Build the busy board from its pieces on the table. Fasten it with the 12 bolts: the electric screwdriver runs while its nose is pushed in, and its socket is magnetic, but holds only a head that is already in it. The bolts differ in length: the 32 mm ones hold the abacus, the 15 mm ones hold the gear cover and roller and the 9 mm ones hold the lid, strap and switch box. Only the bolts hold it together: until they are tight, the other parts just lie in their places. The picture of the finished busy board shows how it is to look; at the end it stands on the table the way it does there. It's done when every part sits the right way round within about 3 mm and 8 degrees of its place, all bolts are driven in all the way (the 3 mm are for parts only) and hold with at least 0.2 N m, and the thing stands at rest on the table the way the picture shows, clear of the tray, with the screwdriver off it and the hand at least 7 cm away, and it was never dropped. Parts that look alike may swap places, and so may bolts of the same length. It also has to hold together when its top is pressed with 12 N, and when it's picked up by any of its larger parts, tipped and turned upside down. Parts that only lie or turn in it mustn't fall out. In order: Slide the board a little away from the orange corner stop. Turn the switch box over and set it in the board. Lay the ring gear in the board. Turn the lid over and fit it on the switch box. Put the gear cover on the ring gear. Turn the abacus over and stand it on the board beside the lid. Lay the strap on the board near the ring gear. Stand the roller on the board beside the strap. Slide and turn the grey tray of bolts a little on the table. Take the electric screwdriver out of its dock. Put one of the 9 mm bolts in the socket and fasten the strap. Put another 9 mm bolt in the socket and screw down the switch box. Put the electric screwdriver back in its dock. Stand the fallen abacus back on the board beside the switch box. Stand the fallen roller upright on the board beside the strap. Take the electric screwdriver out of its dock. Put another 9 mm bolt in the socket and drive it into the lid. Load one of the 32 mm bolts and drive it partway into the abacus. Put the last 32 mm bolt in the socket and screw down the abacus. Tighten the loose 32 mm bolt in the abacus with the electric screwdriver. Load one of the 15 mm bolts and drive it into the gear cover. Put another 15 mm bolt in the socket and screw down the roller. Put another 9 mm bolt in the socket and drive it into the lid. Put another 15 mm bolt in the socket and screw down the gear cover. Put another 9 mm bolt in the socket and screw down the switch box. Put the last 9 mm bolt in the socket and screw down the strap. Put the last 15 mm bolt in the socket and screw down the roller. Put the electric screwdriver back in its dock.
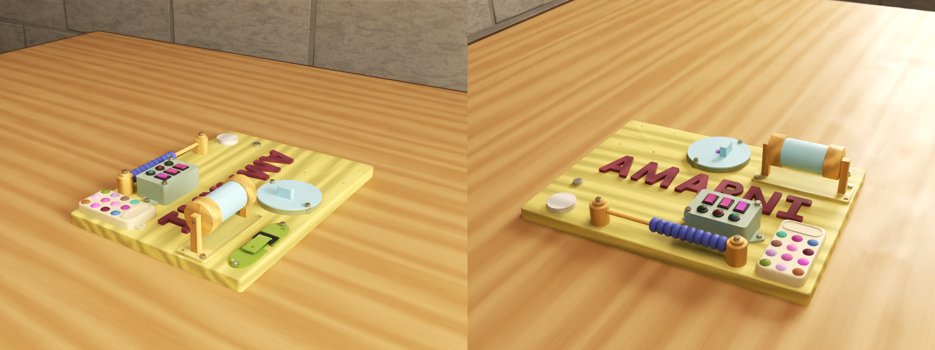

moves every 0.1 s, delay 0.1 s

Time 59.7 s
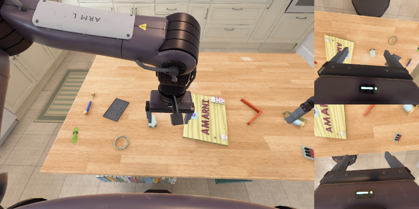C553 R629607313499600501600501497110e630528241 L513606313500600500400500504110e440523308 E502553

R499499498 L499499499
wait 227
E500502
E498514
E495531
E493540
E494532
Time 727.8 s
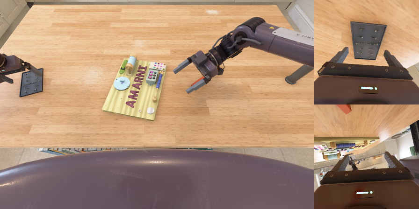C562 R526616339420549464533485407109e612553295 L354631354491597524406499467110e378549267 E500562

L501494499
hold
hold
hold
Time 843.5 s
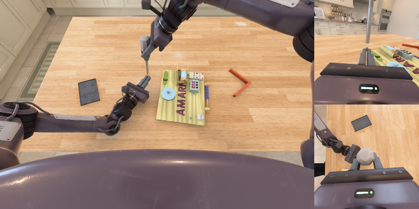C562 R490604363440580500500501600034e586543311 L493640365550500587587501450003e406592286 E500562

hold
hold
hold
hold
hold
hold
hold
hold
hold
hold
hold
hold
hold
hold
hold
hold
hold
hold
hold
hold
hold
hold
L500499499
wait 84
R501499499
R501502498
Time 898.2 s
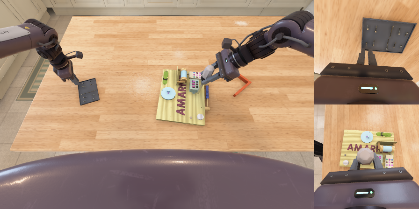C562 R552622346439579503500496600034e626550276 L399654365500600500533500406009e399549297 E500562

hold
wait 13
R500498499
R499498499
R498498499
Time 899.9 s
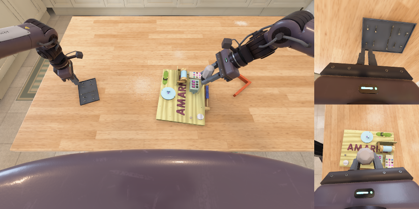C562 R552622346439579503500496600034e626550276 L399654365500600500533500406009e399549297 E500562

R496497500
R494497501
R493498501500500501500
R494498501
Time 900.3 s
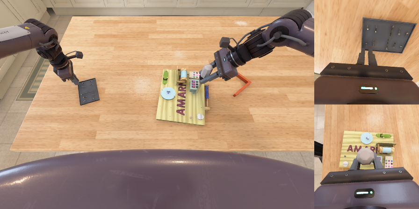C562 R550621347439579503500496600034e625550277 L399654365500600500533500406009e399549297 E500562

R495498501
R497499500
R498499499
R499499499
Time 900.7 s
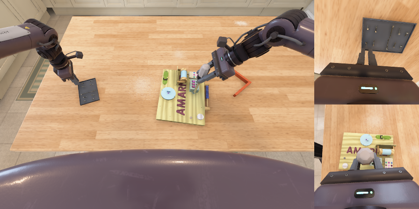C562 R548622348439579503500496600034e625550279 L399654365500600500533500406009e399549297 E500562

hold
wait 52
R501499500
R501500500
R501501500
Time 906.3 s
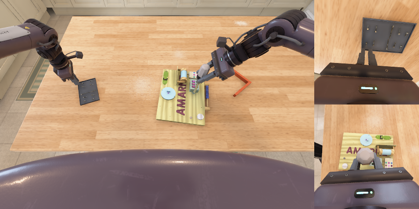C562 R548622348439579503500496600034e624550279 L399654365500600500533500406009e399549297 E500562

R500501500
R500500499
R500500498
R501501498
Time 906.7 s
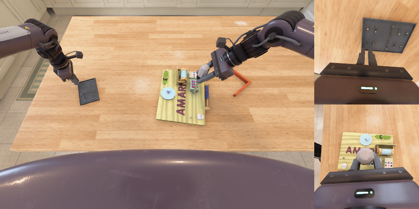C562 R548623348439579503500496600034e624550279 L399654365500600500533500406009e399549297 E500562

R501501499
R500501499
hold
hold
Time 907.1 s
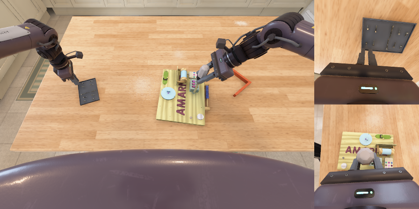C562 R548624348439579503500496600034e624551280 L399654365500600500533500406009e399549297 E500562

hold
hold
hold
R501498499
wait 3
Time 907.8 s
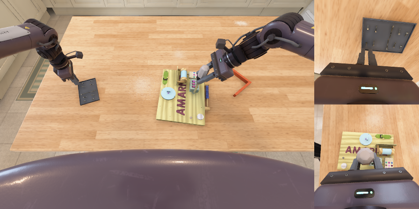C562 R548624348439579503500496600034e624551280 L399654365500600500533500406009e399549297 E500562

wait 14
R500500498 L502499498
R500503498 L508499496501500499500
R501506498 L516499494503499498500
R501507498 L527498491504498496500
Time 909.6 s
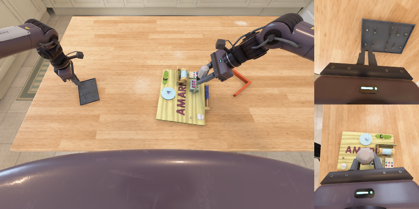C562 R548624348438579503500495600034e624551279 L400654365500600500533500406009e398549297 E500562

R501506498 L536496489504497494500
R501505498 L543496487505496493500
L546497486506496493500
L547498485506496493500
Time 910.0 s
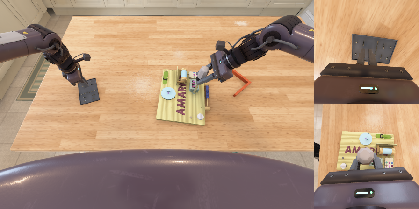C562 R548625349438579504500495600034e624551280 L415653361508599507537504407009e392548291 E500562

L546498486505497492500
L546497485505497492500
L545497485505496492500
L546497485505496492500
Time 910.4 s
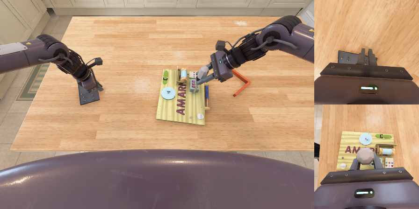C562 R548625349438578504500495600034e624551280 L435652355518597516543507410009e388550286 E500562

L546497486505497492500
L546496486505497492500
L546495485505497491500
R501505498 L545495484505497491500
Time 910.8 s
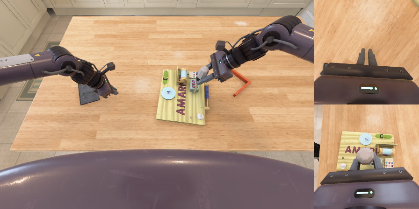C562 R548625349438578504500495600034e624551280 L455651349528593525549508413009e387553284 E500562

L544495485505497491500e505506506
Re498499503 L544496486505497492500
L545495486505497492500
L546495484504497491500
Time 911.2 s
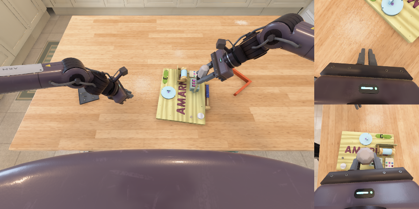C562 R548624349438578504500495600034e624550280 L475648343538586533554508416009e388555286 E500562

R501505498 L545496482504497491500
L545495483505497491500
L545496484505497491500
R501505498 L545497485504497491500
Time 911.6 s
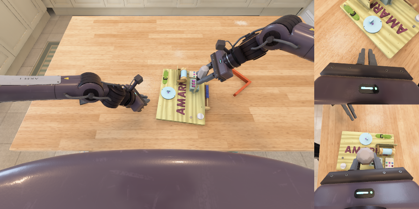C562 R548625349438578504500495600034e624550280 L495646336547578540559506419009e393561291 E500562

L544497486504497491500
L542498486504498492500
L536500488503498493500
R501505497 L526504491502499495500
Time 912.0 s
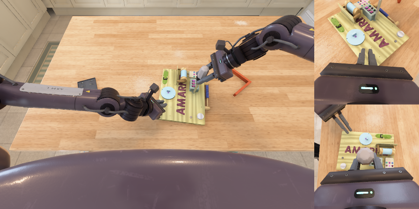C562 R548625349438578504500495600034e624550280 L514645330555569547563503422009e402571297 E500562

L515507493502500497500
L506510496
R500505498 L501511498
L500508500500500499500
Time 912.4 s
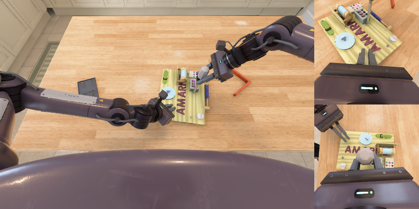C562 R548625349438578504500495600034e624550280 L522648327557565549564502423009e408576299 E500562

R500505498 L499505500
hold
hold
R500505497 L500499499
